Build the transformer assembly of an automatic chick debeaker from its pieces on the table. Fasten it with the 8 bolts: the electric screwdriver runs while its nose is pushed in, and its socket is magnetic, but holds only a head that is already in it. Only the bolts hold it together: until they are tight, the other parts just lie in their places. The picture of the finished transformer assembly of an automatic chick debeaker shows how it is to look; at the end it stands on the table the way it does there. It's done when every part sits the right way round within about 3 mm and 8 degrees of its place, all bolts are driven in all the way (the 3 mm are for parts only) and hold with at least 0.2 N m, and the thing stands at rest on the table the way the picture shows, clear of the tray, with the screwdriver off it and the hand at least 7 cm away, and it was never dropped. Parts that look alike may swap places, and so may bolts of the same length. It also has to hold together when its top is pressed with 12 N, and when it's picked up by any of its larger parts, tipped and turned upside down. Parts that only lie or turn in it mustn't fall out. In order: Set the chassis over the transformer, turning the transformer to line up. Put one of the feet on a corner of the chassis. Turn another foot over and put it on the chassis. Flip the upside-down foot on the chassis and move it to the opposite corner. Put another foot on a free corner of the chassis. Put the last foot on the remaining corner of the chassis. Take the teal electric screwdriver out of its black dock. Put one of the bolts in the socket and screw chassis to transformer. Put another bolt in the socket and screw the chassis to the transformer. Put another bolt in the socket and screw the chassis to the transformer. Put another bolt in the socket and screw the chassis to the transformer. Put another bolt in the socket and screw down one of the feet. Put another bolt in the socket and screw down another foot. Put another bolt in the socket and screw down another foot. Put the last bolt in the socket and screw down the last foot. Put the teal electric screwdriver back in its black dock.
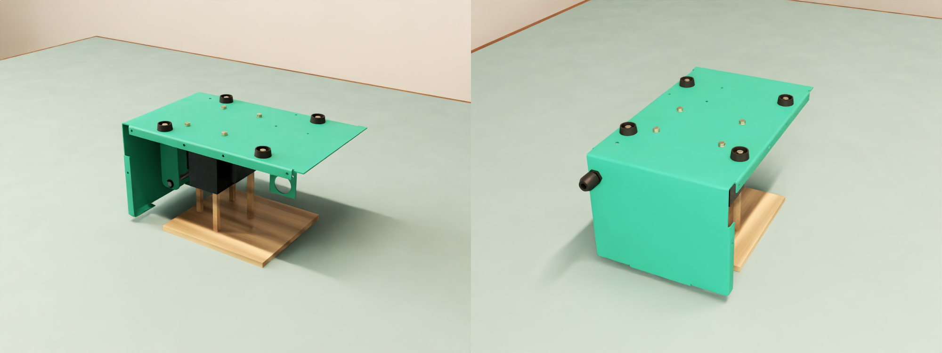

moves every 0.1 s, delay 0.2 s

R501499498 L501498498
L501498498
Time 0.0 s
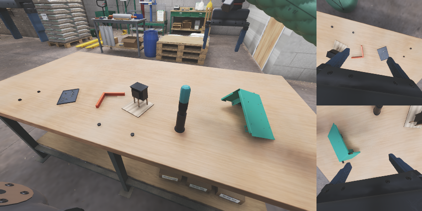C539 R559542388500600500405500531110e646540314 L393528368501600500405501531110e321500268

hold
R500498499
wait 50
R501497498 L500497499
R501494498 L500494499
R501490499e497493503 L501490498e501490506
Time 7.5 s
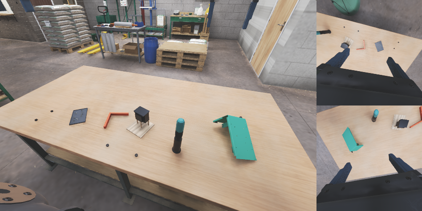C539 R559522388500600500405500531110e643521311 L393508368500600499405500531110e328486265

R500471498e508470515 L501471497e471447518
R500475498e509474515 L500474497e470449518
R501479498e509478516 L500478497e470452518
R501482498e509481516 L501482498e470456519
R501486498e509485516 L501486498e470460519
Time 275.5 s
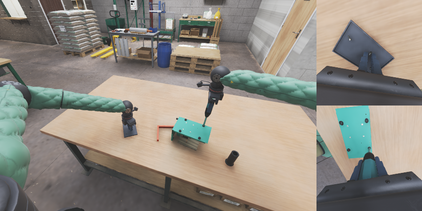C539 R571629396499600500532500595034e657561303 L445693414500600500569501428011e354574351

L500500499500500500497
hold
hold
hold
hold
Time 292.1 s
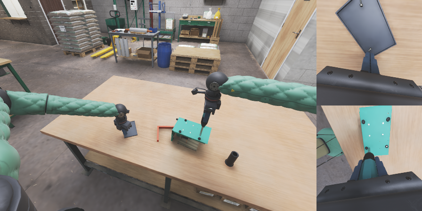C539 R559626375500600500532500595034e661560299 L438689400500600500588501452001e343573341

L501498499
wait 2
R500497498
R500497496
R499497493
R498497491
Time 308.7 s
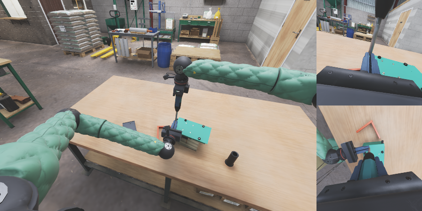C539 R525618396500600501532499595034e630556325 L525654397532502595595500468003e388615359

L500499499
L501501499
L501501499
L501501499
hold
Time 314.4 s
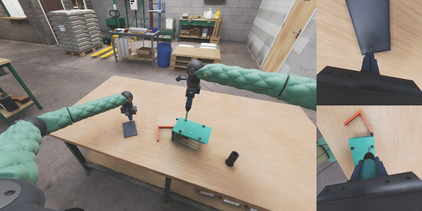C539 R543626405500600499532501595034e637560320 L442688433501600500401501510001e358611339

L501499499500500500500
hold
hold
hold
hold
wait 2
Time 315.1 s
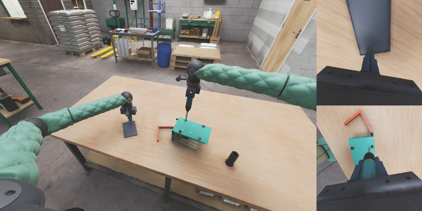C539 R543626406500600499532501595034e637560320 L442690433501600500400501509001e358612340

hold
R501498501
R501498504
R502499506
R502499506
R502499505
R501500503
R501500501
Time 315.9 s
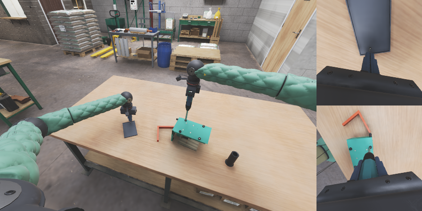C539 R544626409500600499532501595034e636561321 L442690433501600500400501509001e358612340

R500500499
R501501498
R501502498
R501501498
hold
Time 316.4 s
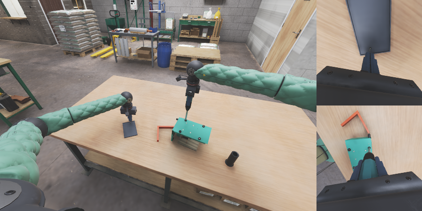C539 R544628410500600499532501595034e636562321 L442689433501600500400501509001e358612340

hold
hold
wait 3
R501499498
R501498498
hold
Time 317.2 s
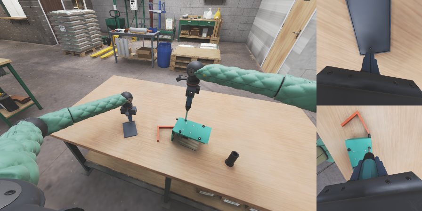C539 R544628410500600499532501595034e636562322 L442690433501600500400501509001e358612340

hold
R501499498
R501500498
R501501498
R501502498
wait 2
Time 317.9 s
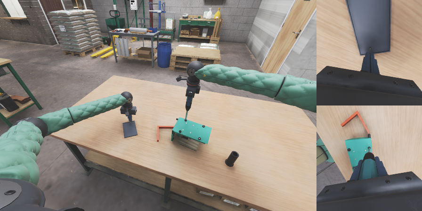C539 R544628410499600500532500595034e636562321 L442689433501600500400501509001e358612340

hold
hold
hold
hold
R501498498
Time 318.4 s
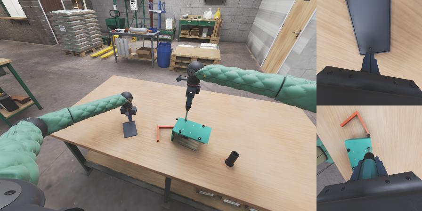C539 R544628410500600500532500595034e636562321 L442690433501600500400501509001e358612340

R501497498
R501497498
R501497498
hold
R501498499
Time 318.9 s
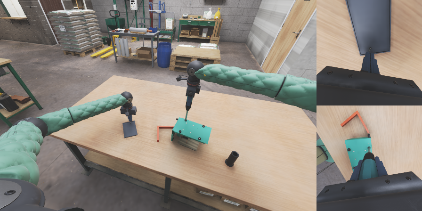C539 R544627410499600500532501595034e636562321 L442690433501600500400501509001e358612340

R501498499
R501499499
hold
hold
hold
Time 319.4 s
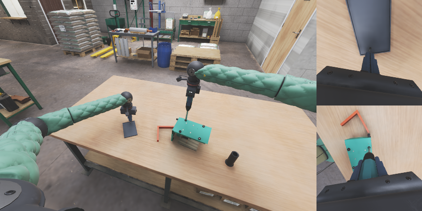C539 R544628410500600499532501595034e636562321 L442689433501600500400501509001e358612340

hold
hold
hold
R501498498
R500499498
R500500499
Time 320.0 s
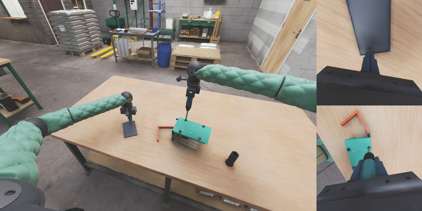C539 R544628410500600499532501595034e636562321 L442689433501600500400501509001e358612340

R501499499
R502499498
R501499499
R499499500
R498499499
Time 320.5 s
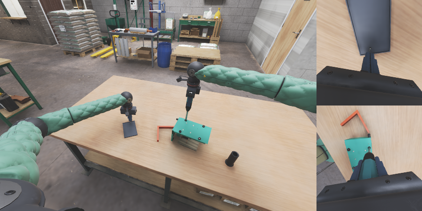C539 R544629410499600499532501595034e636563321 L442689433501600500400501509001e358612340

R500500496
R503500497
R504500500
R501499501
R497500500
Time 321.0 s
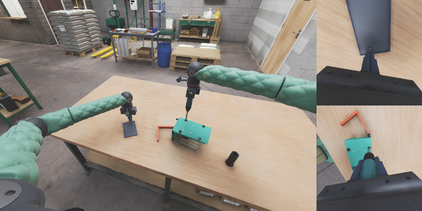C539 R545629410499600499532501595034e636563321 L442689433501600500400501509001e358612340

R496500499
hold
hold
hold
hold
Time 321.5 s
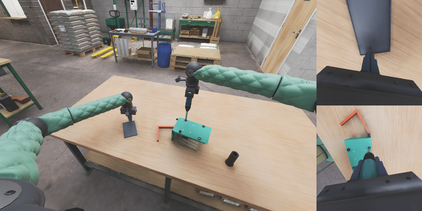C539 R544629410501600498532501595034e634562322 L442690433501600500400501509001e358612340

hold
hold
hold
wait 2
R501499498 L501499499500501501500e508501506
R502499497 L501502499500502501500
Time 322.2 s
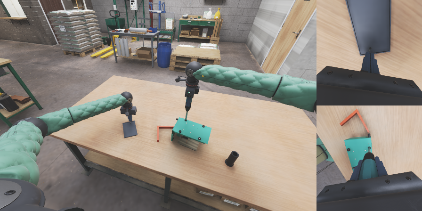C539 R544629410501600498532501595034e634562323 L442690433501600500400501509001e358612340

R503500498 L501504499500502500500
R502501498 L501506498500502500500
R500501498 L501504496
R500502498 L500502494
R500502499 L499499492
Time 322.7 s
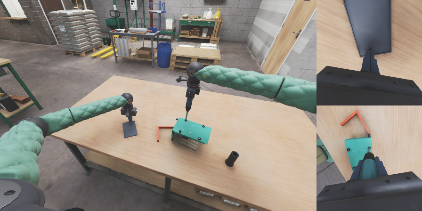C539 R544629410500600499532501595034e636563321 L442692433500600500401500512001e359612340

R500503499 L499498490
L500498490
R500502499 L500497491
L500496493
L500495495500500500510
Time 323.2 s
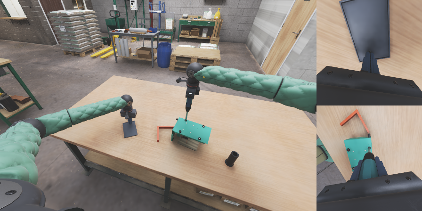C539 R544630410500600499532501595034e635563322 L442693429500600500401500513001e356612339

R501502499 L501492498
L501489501
R501503499 L501490502
L501492502
hold
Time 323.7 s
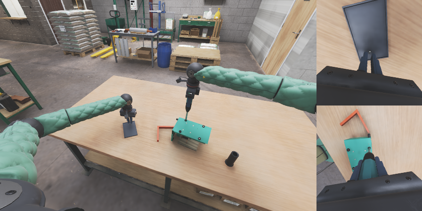C539 R544630410500600499532501595034e635563322 L442689429500600500401500513011e356611338

hold
R501503498
hold
R500503498
hold
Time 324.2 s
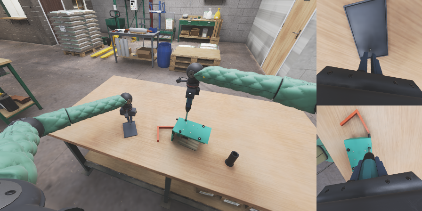C539 R544630410500600499532501595034e636564322 L442689429500600500401500513011e356611339

hold
hold
hold
hold
hold
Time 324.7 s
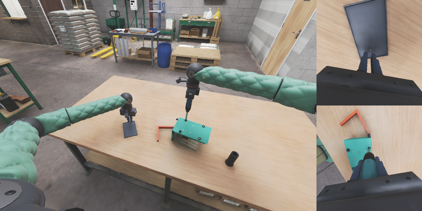C539 R544631410500600499532501595034e635564322 L442689429500600500401500513011e356611339

hold
hold
hold
hold
hold
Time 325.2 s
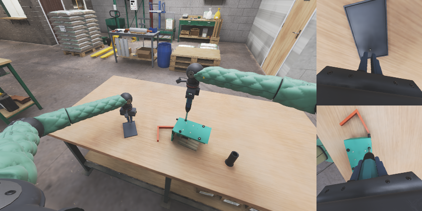C539 R544631410500600499532501595034e635564322 L442689429500600500401500513011e356611339

hold
hold
hold
hold
hold
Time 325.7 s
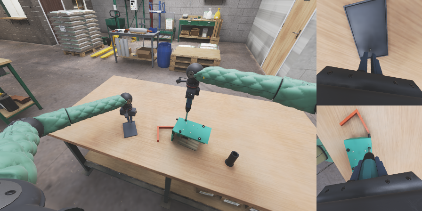C539 R544631410500600499532501595034e635564322 L442689429500600500401500513011e356611339

hold
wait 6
L500500500
L500503500500501500500
L500507500500502500500
L500508499501502500500
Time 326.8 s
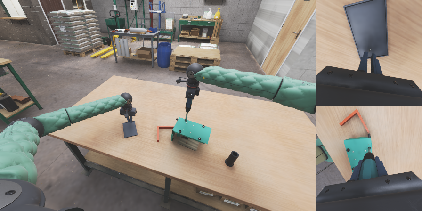C539 R544631410500600499532501595034e635564322 L442689429500600500401500513011e356611339

L500508499
L500506499
L501504499
L501502499
hold
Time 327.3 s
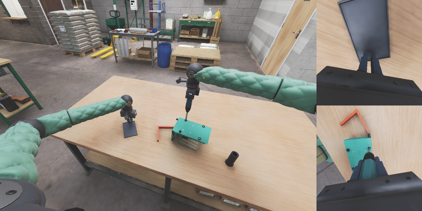C539 R544631410500600499532501595034e635564322 L442694429500600500401500515011e357613338

L500499499500500500497
hold
hold
L500499498500500500497
hold
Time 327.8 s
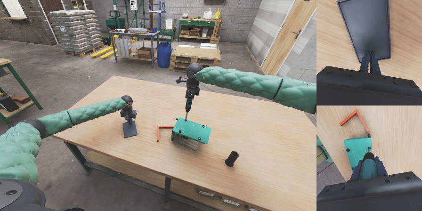C539 R544631410500600499532501595034e635564322 L442694429500600500401500515006e357613339

hold
hold
hold
hold
hold
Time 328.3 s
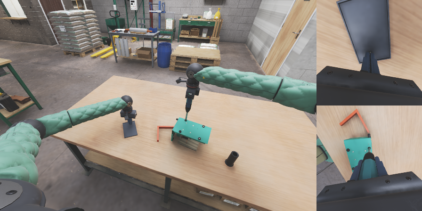C539 R544631410500600499532501595034e635564322 L442694429501600500401501515002e357613338

hold
hold
hold
hold
hold
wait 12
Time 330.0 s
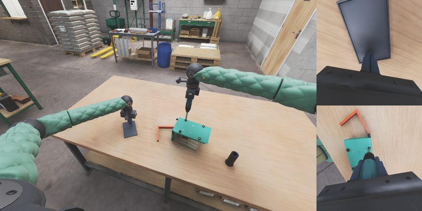C539 R544631410500600499532501595034e635564322 L442694429501600500401501515002e357613338

hold
hold
hold
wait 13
L501498499
R500500499 L500494499
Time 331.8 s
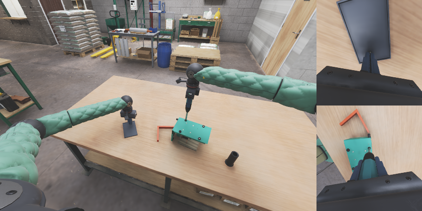C539 R544631410500600499532501595034e635564322 L442694429501600500401500515002e357613338

R500497499 L501490499501502500500
R500492498 L506484497503507500500
R500487497 L512481494506514500500
R498482495 L521481490510524499500e498494502
R493478493 L528483487513532499500
R487482488 L533485484516537501500
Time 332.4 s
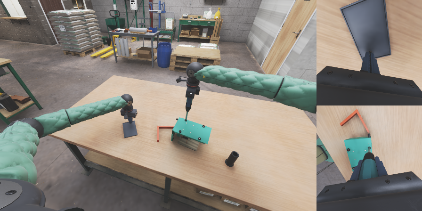C539 R544628409500600499532501595034e636561321 L445688427501600506404499529002e354609337

R481486485 L535488483517539503500
R477490483 L535488484517538504500
R475491482 L536488484518538506500
R475491482501500500500 L535487484520537509500e505499505
R478491484 L536487483521536511500
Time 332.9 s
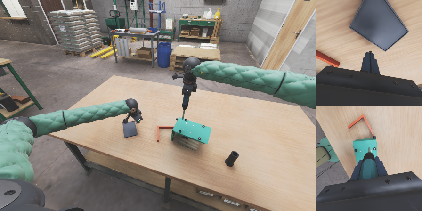C539 R535621403500600499532501595034e633559323 L463682420510594532445479581002e352607337

R483493487 L535486483521534513500
R489495491 L535487482521534515500
R495496495 L535487482522533516500
L535487482523531518500
L534486483523528520500
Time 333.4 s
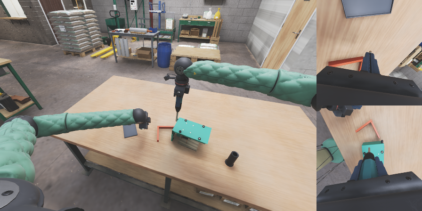C539 R525619397500600500532500595034e631558325 L481676412518580557512441580002e355608340

L535486482524527522500e521504517
L534486482525526523500
L534485482525524525500
L533485483525522526500
L534485482526520527500
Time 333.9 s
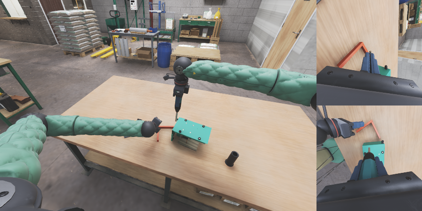C539 R525619397500600500532500595034e630558325 L499669403525559577569433529002e365610347

L535484482527518529500e536502523
L534485482526516529500
L531486486524513526500
L527490491520510522500
L519493499513506515500
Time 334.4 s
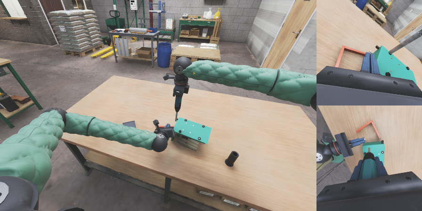C539 R525619397500600500532500595034e630558325 L517661395529533590595477477002e382611358

L512496504507503508500e517496510
L506499506
L504499506
L502499503500500500500
L501498499
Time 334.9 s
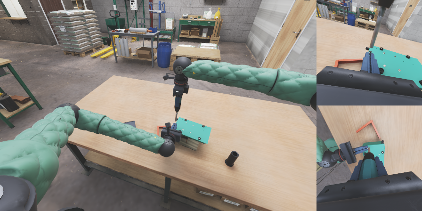C539 R525618397500600500532500595034e630558325 L524659396531524592595500468002e388609362

hold
hold
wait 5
L501497499
L501496500
L501494500
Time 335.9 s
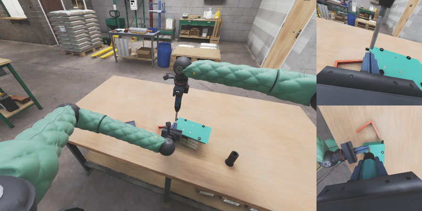C539 R525618397500600500532500595034e630558325 L525659396531524592595500468002e389609362

L500492500
L500491500
L501491499
R501498498 L501491499501500500500
L501492499
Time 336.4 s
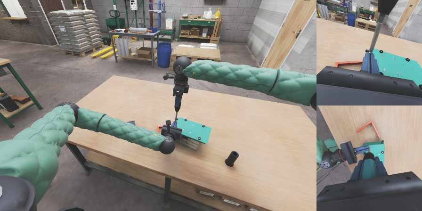C539 R525618397500600500532500595034e630557325 L525656397531524592595500468002e388608362

hold
L501495499
L501495499505500498500
L501495500510500496500
L501496500513500496500
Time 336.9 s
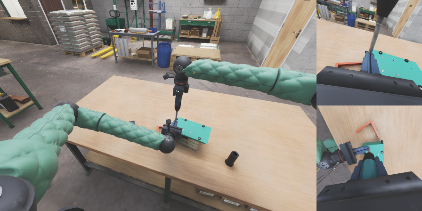C539 R525618397500600501532499595034e630557325 L525654397531522593595500468002e388608362

L501496500514500495500e507509499
L501496500511500496500
L500496500506500498500
L500497499
hold
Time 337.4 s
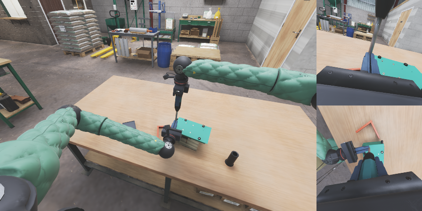C539 R525618397500600501532499595034e630557325 L525654398532503595595500468001e389611361

L501498499
L501499499
L501500499
L501502499
L501502499
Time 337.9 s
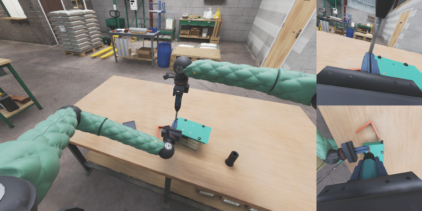C539 R525618397500600501532499595034e630557325 L525655398532502595595500468002e390612361

L501501499
hold
hold
hold
hold
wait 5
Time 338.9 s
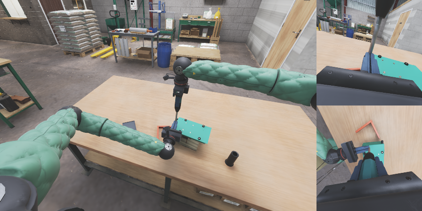C539 R525619397500600501532499595034e630558325 L525655398532502595595500468001e390612361

hold
hold
L501499499500500500510
hold
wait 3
L499499495
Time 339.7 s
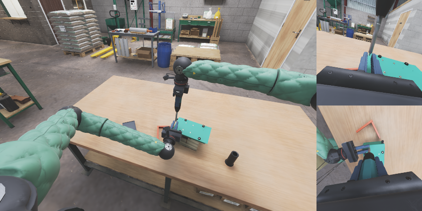C539 R525619397500600500532500595034e630558325 L525656398532502595595500468011e390613361

L498499490
R500498499 L497499482
L498498474
L502497465e507509498
R502497498 L506495458
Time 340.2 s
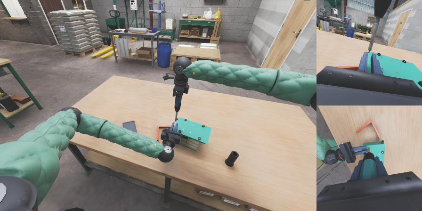C539 R525619397500600500532500595034e630558325 L524656391532502595595500468011e389615360

R504498496 L511494453
R505501494 L514494451e522519499
R508505489 L516494451
R512509485499500501500 L516494450
R514511483e512508491 L515495452e528521496
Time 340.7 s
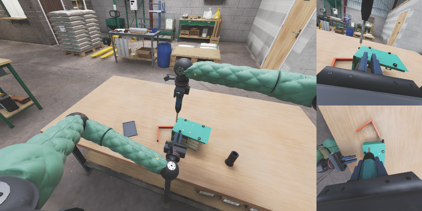C539 R527620395500600500532500595034e632559324 L529654368532502595595500468011e398623359

R513509485 L513496457e522524491
R509506488 L509496467e511528484
R505503493 L505497479
L502497490
L501498496
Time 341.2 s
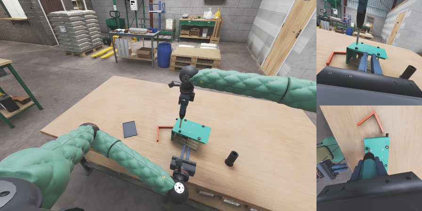C539 R532626389499600499532501595034e638561320 L535652349532502595595500468011e407636354

hold
hold
hold
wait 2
R500497497
R499497494
